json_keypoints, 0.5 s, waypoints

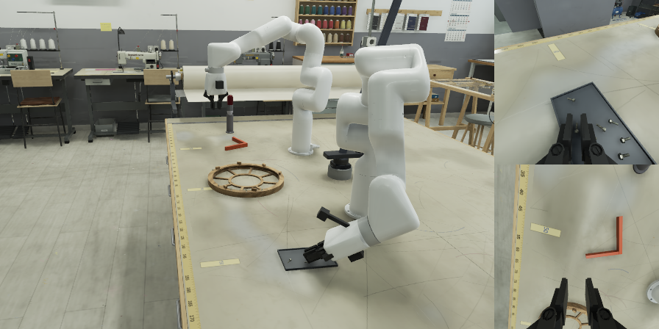R 469 -431 231, 0 0 -100, -97 -25 0, 24. L 345 594 38, 72 -39 -58, -48 -88 0, 11. Camera 728 1462 645, -20 -91 -35, -98 21 2
{"right": {"points": [468.7, -431.2, 350.7, 490.5, -425.3, 230.8, 447.9, -436.5, 230.6]}, "left": {"points": [258.5, 641.4, 107.7, 337.3, 581.0, 38.5, 351.9, 608.0, 38.4]}}

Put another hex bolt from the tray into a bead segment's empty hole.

{"right": {"points": [468.7, -431.3, 350.7, 490.5, -425.4, 230.8, 447.9, -436.5, 230.6]}, "left": {"points": [257.2, 639.6, 96.9, 336.0, 579.2, 27.8, 350.6, 606.1, 27.6]}}
